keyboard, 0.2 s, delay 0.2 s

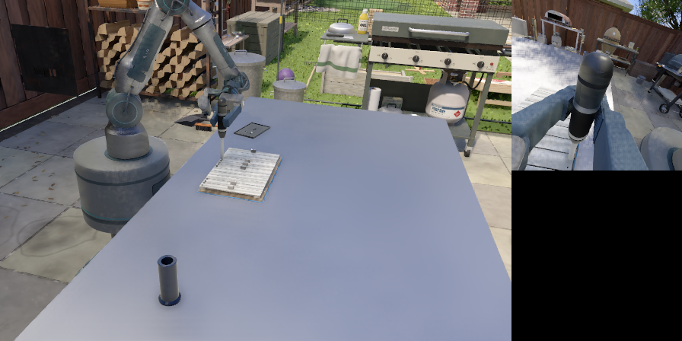R -116 499 1330, -24 26 -93, -97 1 26, 26. Base. Camera 668, 2 45 89, 100 -4 0

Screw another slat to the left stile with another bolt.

> f1 x26
